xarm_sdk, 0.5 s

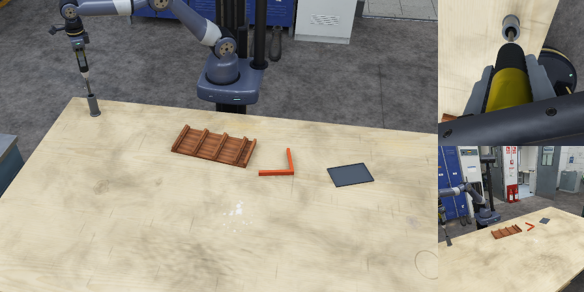R 367 -513 269, 0 -1 -100, -86 -51 0, 35. Base. Camera 1847 367 1256, -73 -16 -67, -20 98 -2
arm.set_servo_cartesian([366.7, -513.5, 268.9, -179.9, -0.4, -59.5])
arm.set_gripper_position(272)
base.move(0.0, 0.0, 0.0)

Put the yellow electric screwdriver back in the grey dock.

arm.set_servo_cartesian([367.6, -513.0, 258.3, -179.9, -0.4, -59.6])
arm.set_gripper_position(0)
base.move(0.0, -0.1, 0.0)
